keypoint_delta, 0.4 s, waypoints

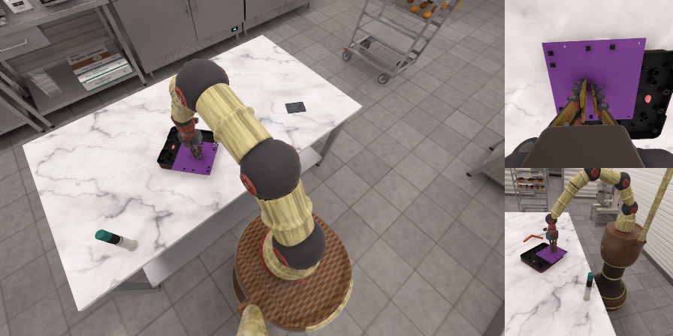R -271 913 579, -1 100 0, -99 -1 16, 10. Base. Camera 984, 0 88 48, 100 0 0

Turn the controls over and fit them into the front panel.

R499500500519500498487500504 B500500500
